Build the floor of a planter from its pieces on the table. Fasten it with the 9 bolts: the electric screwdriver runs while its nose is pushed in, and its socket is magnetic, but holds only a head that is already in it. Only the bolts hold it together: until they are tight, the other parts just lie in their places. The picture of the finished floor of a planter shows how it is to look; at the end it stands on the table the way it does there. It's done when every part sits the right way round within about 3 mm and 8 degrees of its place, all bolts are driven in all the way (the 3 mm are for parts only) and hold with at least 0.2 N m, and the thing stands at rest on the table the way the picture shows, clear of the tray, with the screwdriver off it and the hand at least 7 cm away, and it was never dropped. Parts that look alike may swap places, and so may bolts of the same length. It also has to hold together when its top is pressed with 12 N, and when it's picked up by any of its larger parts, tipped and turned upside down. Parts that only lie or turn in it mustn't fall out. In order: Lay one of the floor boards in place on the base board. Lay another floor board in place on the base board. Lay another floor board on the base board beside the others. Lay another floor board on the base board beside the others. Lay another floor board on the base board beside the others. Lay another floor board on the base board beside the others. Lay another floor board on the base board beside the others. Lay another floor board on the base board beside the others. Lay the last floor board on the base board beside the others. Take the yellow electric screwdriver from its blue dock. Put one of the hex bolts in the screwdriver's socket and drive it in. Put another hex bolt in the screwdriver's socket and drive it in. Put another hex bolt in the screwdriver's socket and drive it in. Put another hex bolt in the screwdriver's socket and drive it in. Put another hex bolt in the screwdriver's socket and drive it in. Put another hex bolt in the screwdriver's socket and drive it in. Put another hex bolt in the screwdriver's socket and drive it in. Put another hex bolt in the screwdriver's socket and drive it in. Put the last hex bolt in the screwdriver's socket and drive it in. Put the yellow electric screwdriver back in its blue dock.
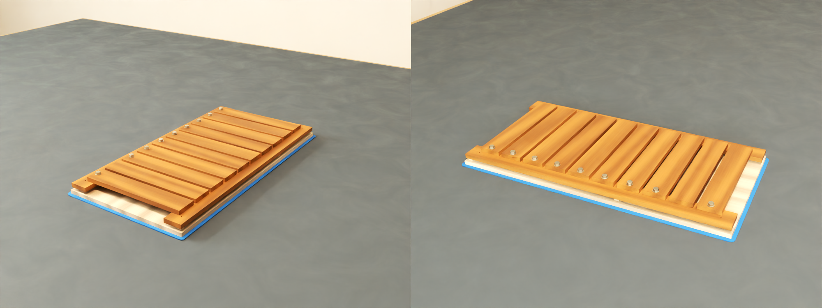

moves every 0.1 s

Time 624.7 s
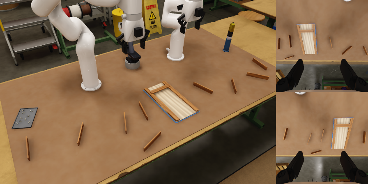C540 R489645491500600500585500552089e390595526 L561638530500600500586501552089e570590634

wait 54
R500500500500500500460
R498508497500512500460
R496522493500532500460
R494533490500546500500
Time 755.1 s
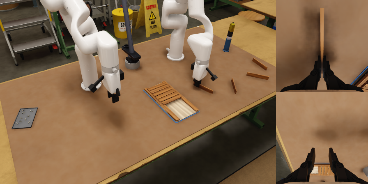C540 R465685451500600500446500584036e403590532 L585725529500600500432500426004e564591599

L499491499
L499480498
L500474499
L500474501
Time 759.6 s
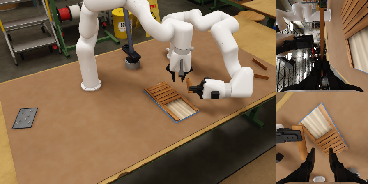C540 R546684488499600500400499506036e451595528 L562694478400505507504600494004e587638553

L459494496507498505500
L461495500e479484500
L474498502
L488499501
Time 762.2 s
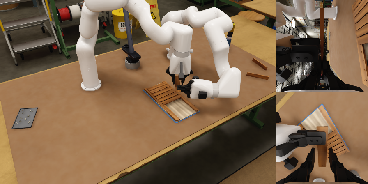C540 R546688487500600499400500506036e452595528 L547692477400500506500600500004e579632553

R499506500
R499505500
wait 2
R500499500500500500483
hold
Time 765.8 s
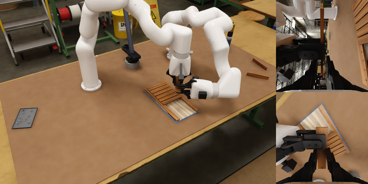C540 R546689487500600499400500506024e452596528 L547692477400500506500600500022e580632553

L532500499500500499506
L539500501499500498500
R500504499501504501500 L542503506499500493500
R501513499503514502500 L544506514498500485500
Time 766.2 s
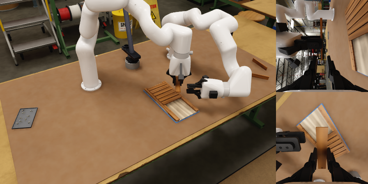C540 R546689487500600499400500506024e453596528 L560692477400502506502600499025e586635554

R501523499505526504500 L541509521498501478500
R501531500506535506500 L537513528497501472500
R501534501506539507500 L535515532497501469500e474458517
R499537501506541509500 L537513534496501467500
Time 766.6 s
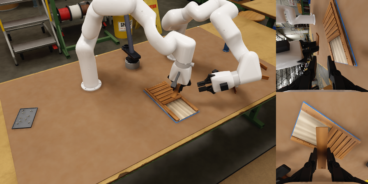C540 R546701487494599509415490551024e462601526 L579697489409541505541591496028e582622559

R499535500505537509500 L538513536496501467500
R500531500504529508500 L539513538496501467500
R501528500502520505500 L540513539497501466500
R501524500501509502500 L538512539498502466500
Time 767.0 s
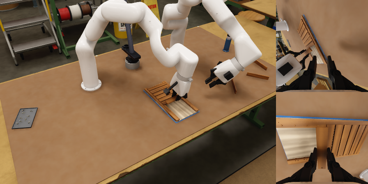C540 R546715487488598518446478581024e471609525 L595703505437578502577563492028e570605572

R501516500500502500500 L537511536498502467500
L538512537498502466500
L537512535498501467500
R500499500 L534512533498501469500
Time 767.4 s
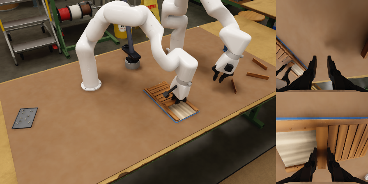C540 R546719487488598519448478583024e472610524 L611708520478598501597522489028e564594589

L525510525498501476500
L510505512499502487500
hold
L500500500500500498500
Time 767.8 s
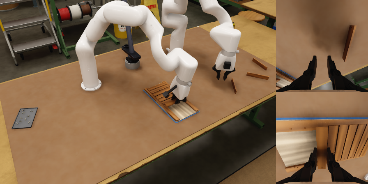C540 R546719487488598519448478582024e472610524 L618710527499600499599500487028e564591597

hold
hold
hold
hold
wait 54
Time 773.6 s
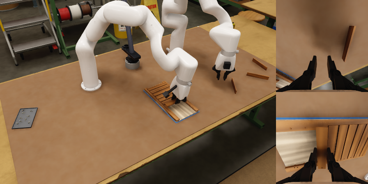C540 R546719487488598519448478582024e472610524 L618710527500600499599500488028e564591598

R500501500 L503501498
R499505500 L514502494
R499508500 L526503490
R499508500 L536504486e498516462
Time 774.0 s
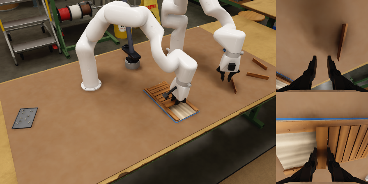C540 R546721487488597519448478582024e473611524 L625711524500600500599500488028e564593591

R500505500 L538506484
L536511484
R499502500500500500515 L528517488
R499502500501500500507 L515523492
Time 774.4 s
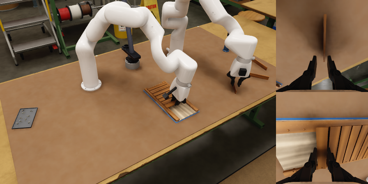C540 R546722487488598518448478582025e473611524 L638716519500600500599500488028e566602576

L507525496499500500490
R501500500500500500500 L501522498
L499515498
L499507500
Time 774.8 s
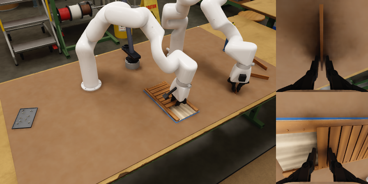C540 R546722487488598519448478582032e473611524 L639725517500600499599500487018e568606570

hold
L500499500
L500500500500500500482
hold
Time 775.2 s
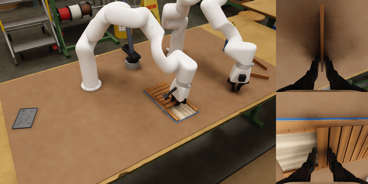C540 R546722487488597519448478582032e473611524 L639725517500600499599500488018e568606570

hold
hold
hold
hold
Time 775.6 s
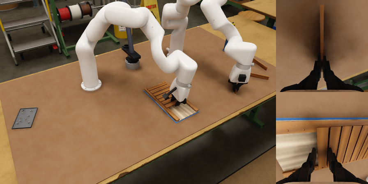C540 R546722487488597519448478582032e473611524 L639725518500600499599500488005e568606570

hold
hold
R500498500
R499491500
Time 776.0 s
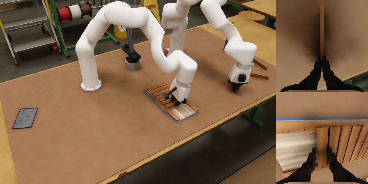C540 R546722487488597519448478582032e473611524 L639725517500600499599500488004e568606570

R499486500
R500489500
L500497500
L501488499
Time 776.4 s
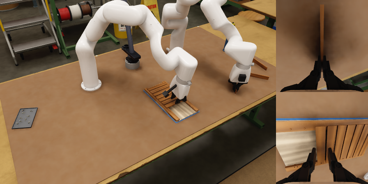C540 R546718487488598519448478582032e472610524 L639725518500600499599500488004e568606571

L501478499
L501473499
L499476500
L500486501
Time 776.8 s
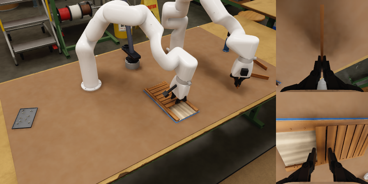C540 R546718487488597519448478582032e472610524 L639714517500600499599500488004e567602575

hold
hold
hold
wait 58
R500496500 L499496500
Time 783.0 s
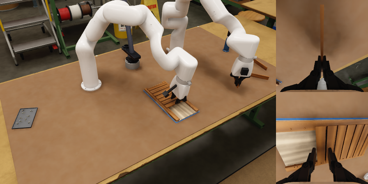C540 R546718487488597519448478582032e472610524 L639714517500600499599500488004e567602576

R500487500 L498486500
R502475499500496499505 L492476495501500504500
R504463498499488496500 L479472487502500513500
R505458497497478494500 L466475479502500522500
